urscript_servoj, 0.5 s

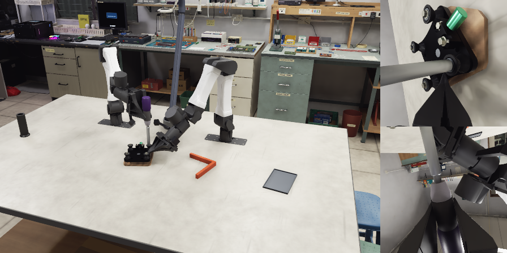R joints 40 -16 141 -25 62 -5, 317 14 185, 37 92 -15, -93 37 -1, 31. L joints 35 0 150 -23 88 88, 348 35 42, 63 -49 -60, -47 37 -80, 0. Camera 1578 656 777, -86 -30 -41, -33 94 -1
servoj([0.6949, -0.2747, 2.4602, -0.4414, 1.0824, -0.0920]) # right
rq_move(150) # right
servoj([0.6125, -0.0021, 2.6143, -0.4000, 1.5303, 1.5382]) # left
rq_move(255) # left

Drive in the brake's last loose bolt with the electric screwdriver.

servoj([0.6948, -0.2734, 2.4601, -0.4418, 1.0825, -0.0916]) # right
rq_move(184) # right
